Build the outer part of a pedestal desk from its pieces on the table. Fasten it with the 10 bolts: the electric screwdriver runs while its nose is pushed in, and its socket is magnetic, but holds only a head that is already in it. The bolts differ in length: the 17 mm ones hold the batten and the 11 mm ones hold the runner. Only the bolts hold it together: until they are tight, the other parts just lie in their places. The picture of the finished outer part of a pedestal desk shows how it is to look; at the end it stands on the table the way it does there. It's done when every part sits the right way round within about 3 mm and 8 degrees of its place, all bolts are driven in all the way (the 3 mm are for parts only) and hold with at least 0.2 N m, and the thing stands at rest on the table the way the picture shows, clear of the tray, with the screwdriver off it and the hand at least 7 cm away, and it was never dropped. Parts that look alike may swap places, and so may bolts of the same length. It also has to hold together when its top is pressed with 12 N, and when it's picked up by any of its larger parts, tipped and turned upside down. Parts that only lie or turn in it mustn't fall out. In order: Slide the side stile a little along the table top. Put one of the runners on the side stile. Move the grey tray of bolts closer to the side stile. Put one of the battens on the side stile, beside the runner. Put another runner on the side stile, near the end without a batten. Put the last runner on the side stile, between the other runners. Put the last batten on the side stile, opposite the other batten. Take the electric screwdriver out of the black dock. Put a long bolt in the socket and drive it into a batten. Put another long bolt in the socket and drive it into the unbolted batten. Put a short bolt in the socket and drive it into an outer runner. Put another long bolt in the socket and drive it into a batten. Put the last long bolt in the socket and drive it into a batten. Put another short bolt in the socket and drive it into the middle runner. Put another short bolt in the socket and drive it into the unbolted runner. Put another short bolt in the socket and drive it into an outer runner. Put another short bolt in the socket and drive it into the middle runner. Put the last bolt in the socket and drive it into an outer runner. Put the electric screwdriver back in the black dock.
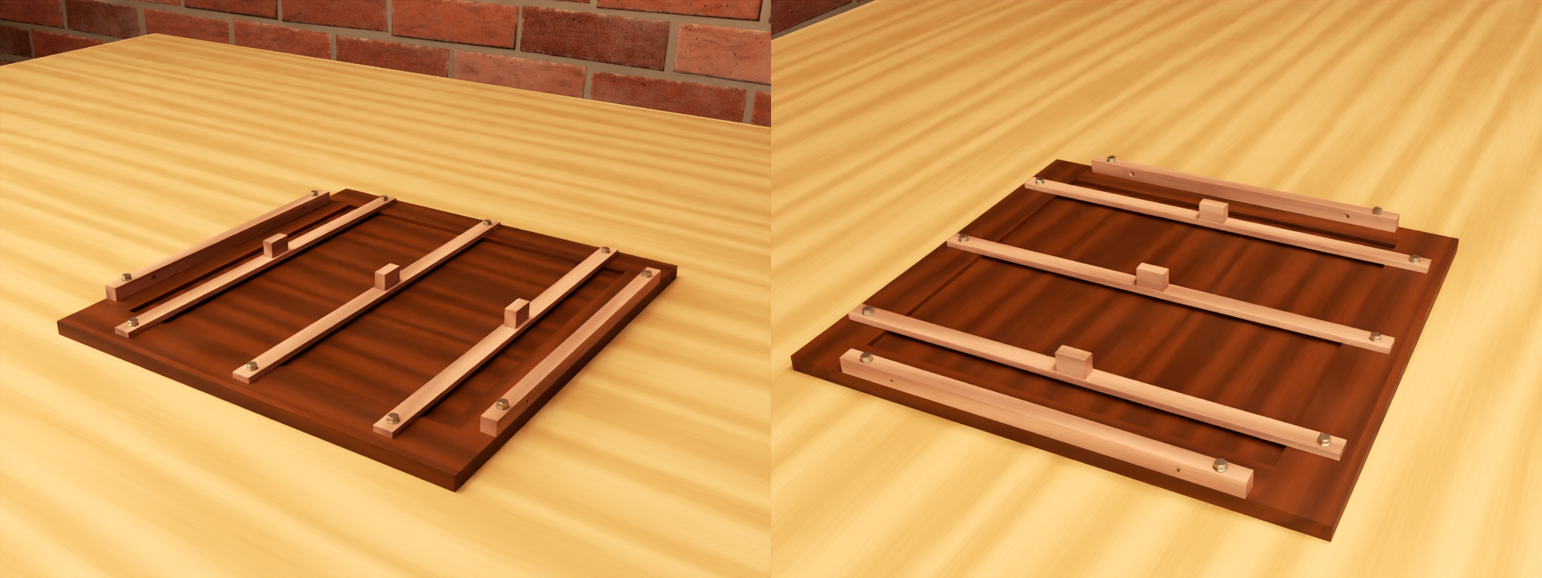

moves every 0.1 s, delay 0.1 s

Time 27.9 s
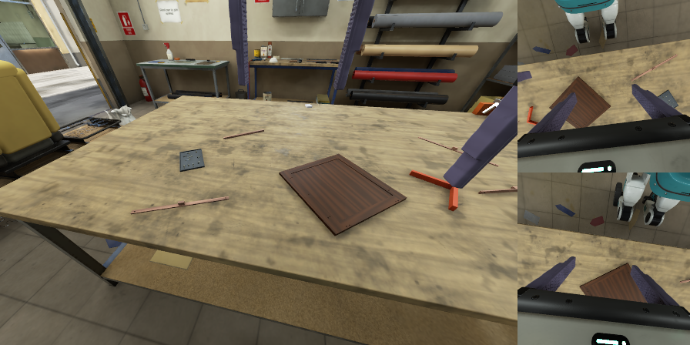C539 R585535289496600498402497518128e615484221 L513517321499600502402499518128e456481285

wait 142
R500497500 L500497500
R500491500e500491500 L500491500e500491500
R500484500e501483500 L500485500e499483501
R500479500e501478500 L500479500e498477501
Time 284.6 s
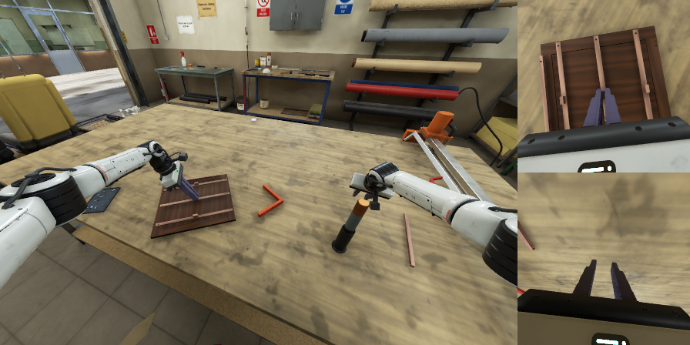C539 R611634379522585547411497546034e597557276 L433642378534594507526498403007e408557301

L501501501
L501502501500501500500
L501503500
hold
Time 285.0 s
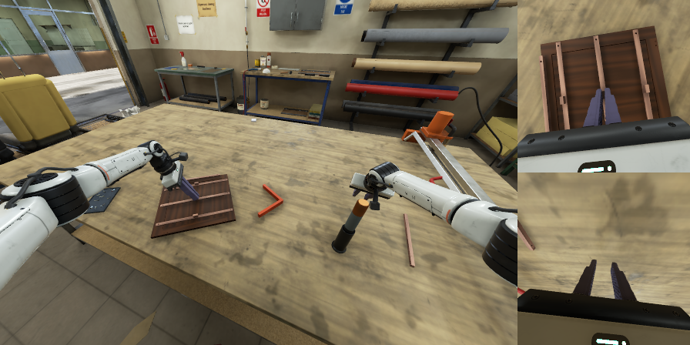C539 R611634379522585547411497546034e597557276 L433642378534594507526498403007e408557301

hold
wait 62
L501503501
hold
hold
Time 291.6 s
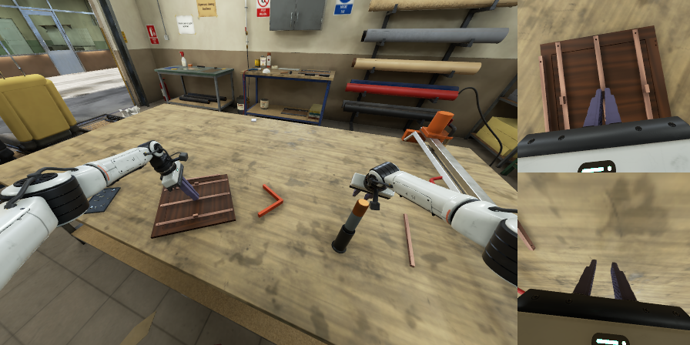C539 R611634379522585547411497546034e597557276 L433642378534594507525498403007e408557301

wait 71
L501503501500500500515
hold
hold
hold
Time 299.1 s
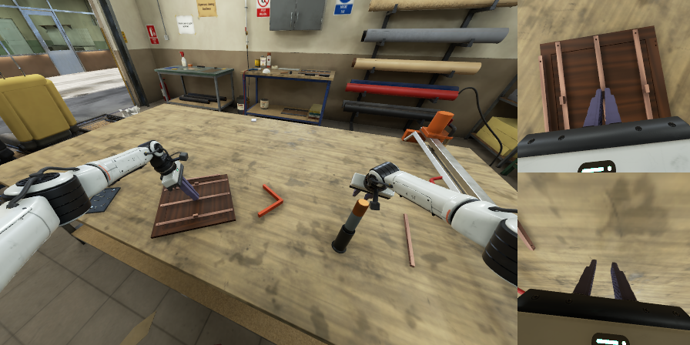C539 R611634379522585547411497546034e597557276 L433642379534594506526497403015e409557301

hold
L499494499501500500503
L499486499501500500507
L499478500500500500500
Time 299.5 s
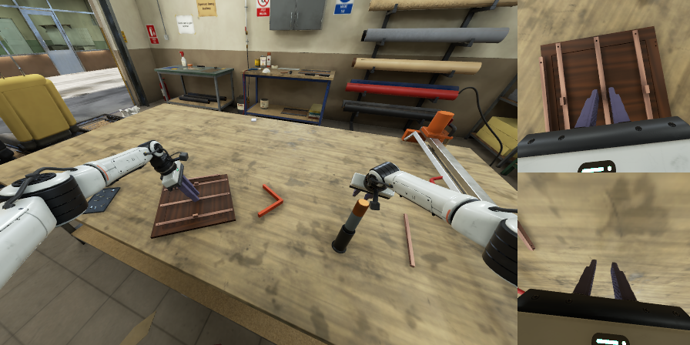C539 R611634379522585547411497546034e597557276 L433641378534594507525498403029e408557301

R500500500 L500473499499500500505
L500468500
L500466500
L499476500
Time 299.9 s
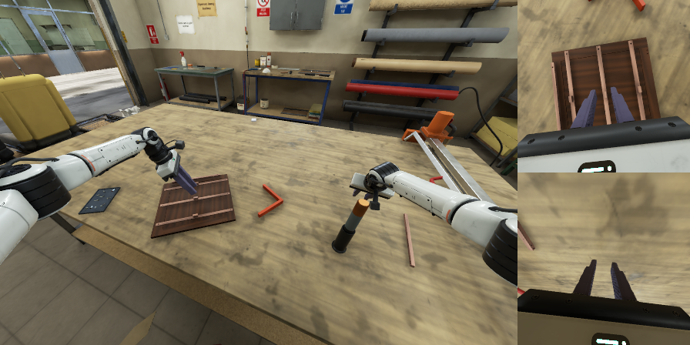C539 R611634379522585547411497546034e597557276 L433628378534594507526498403034e404551300

hold
hold
hold
L501500500
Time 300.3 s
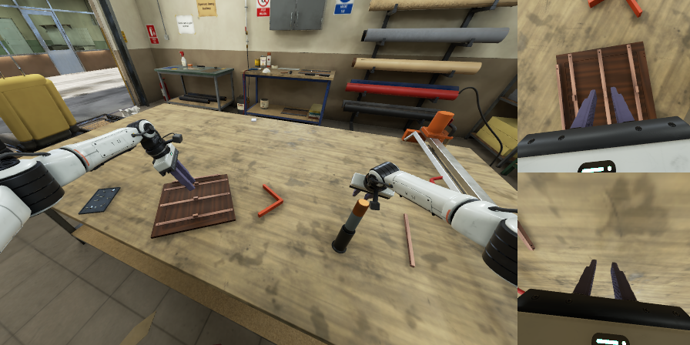C539 R611634379522585547411497546034e597557276 L433624378534594507526498403034e402549299

hold
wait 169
R501500496499500500500
R505499485496500502500
R509497474494500504503
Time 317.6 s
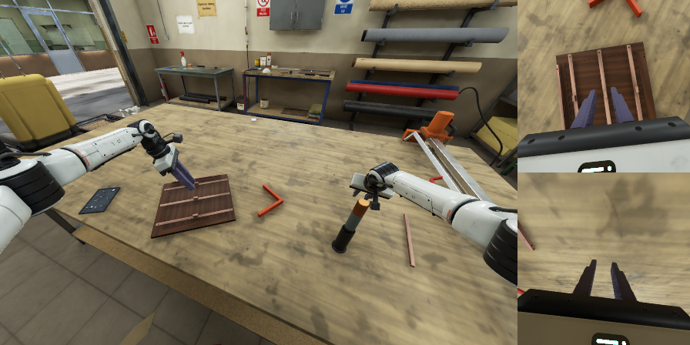C539 R611634378522586547411498546034e598557276 L433624378534594507525498403034e402549299

R512496464491500505500
R514495458489500506500
R516495456488500507500
R517495455488500507495
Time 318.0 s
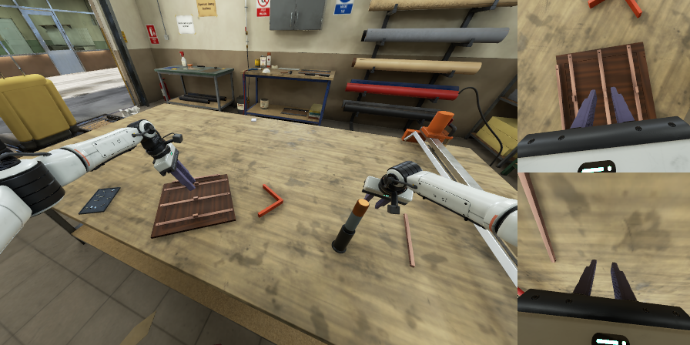C539 R615632366517591537411498546034e610553268 L433624378534594507525498403034e402549299

R516493455488500507500
R515493455488500506494
R515494455487500506504
R515495455487500507500
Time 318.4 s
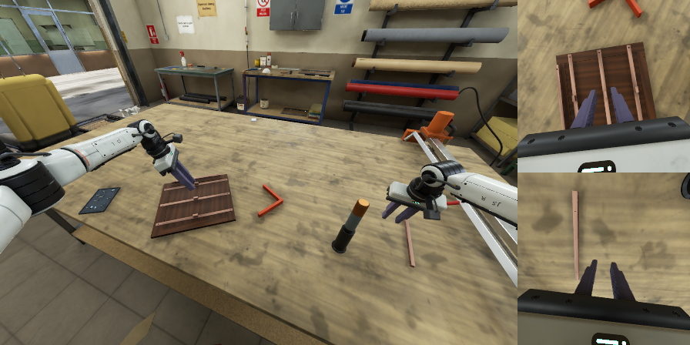C539 R624629344507598519412497547031e621549258 L433624378534594507525498403034e402549299

R515495455488500507500
R513499460489500506500
R508507475493500504500
R503512489497500502503
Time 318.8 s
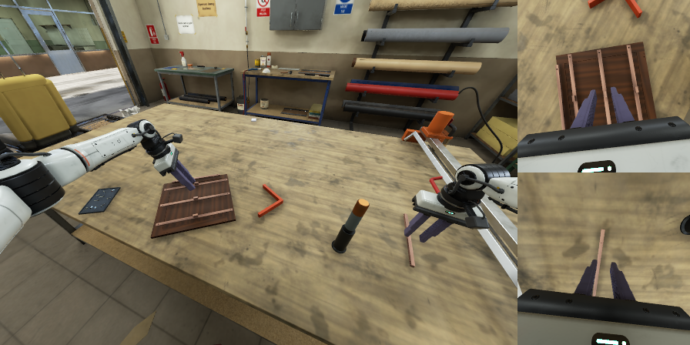C539 R631627326497600502412497547031e626548250 L433624378534594507525498403034e402549299

R501508496
R501502499499500500496
hold
hold
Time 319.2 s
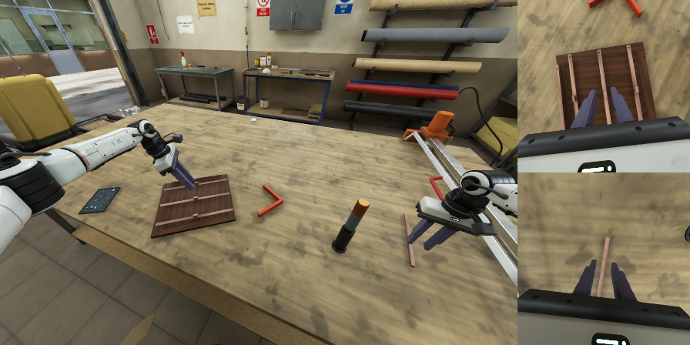C539 R632630323495600499412496547034e626549250 L433624378534594507525498403034e402549299

R500500500500500499506
hold
hold
hold
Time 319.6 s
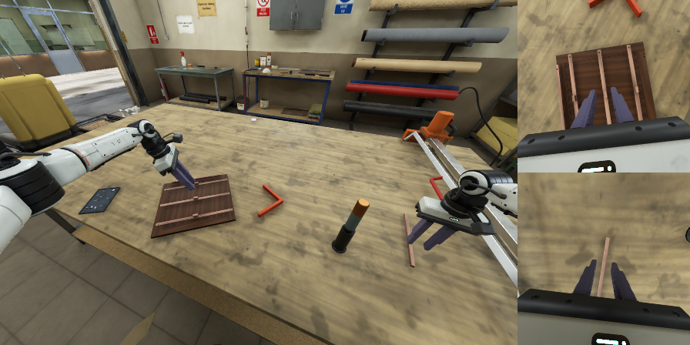C539 R632630323496600499412497547034e626549250 L433624378534594507525498403034e402549299

hold
hold
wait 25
R500503500500500501495
R499511500
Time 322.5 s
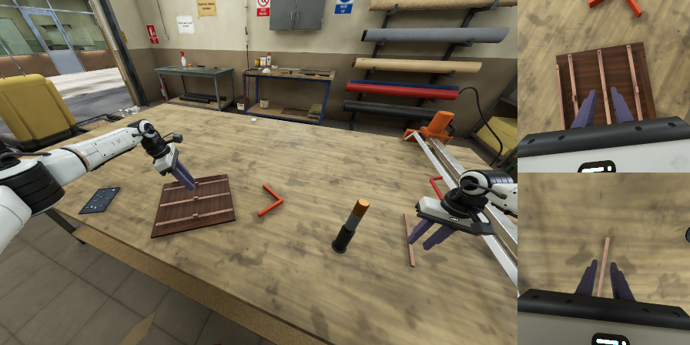C539 R632630323496600499412497547030e626549250 L433624378534594507525498403034e402549299

R498518499
R499517499
R500513500
R500512500
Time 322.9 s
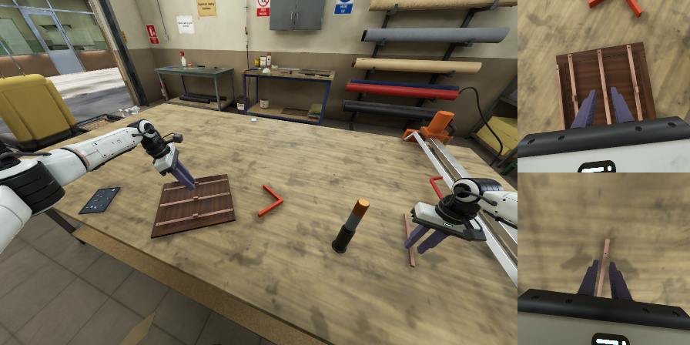C539 R631637323495600499412496547025e625551251 L433624378534594507525498403034e402549299

R500511500
R500506500
hold
hold
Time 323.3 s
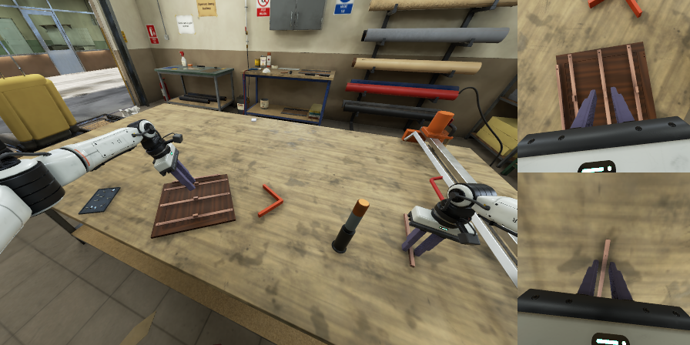C539 R631640323495600499412496547025e624553252 L433624378534594507525498403034e402549299

R500500500500500500475
hold
hold
hold
hold
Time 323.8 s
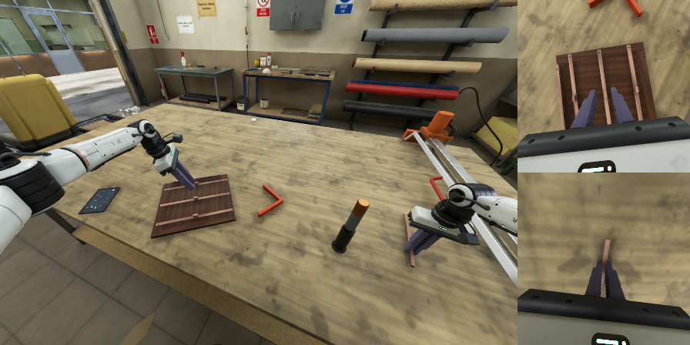C539 R631640323495600499412496547009e624553252 L433624378534594507525498403034e402549299

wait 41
R499496500 L504498496499499498500
R498489499 L511495489495497495500
R494482496501503500500 L518492480491494491500
R488477491502508501500 L525489473488491488500
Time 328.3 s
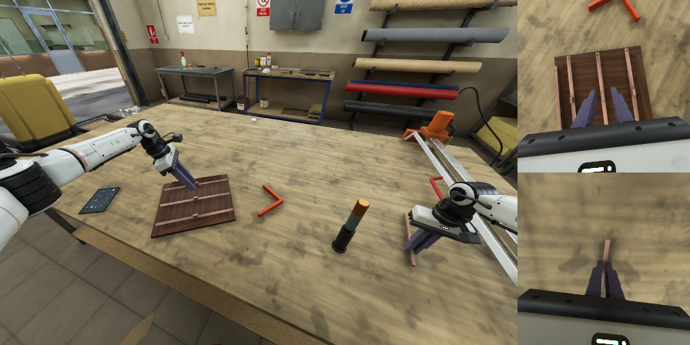C539 R630638323495600499412496547009e625552251 L435623376537593504527493404034e401549299

R479477485502515502500e515485477 L528486467485490487500
R471479480503523504500 L529484466483491488500e488500492
R465482476504528506500 L529483466483492488500
R462483472504530507500 L529482466482492488500
